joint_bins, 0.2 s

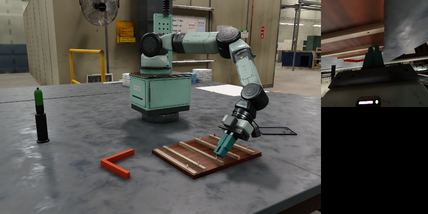R joints -34 85 -51 74 17 42 93, 577 -109 43, 4 -67 -74, 100 6 -1, 6. Camera 1164 -663 371, -85 48 -22, 50 87 0

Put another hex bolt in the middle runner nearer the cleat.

128 129 128 127 128 128 128 1
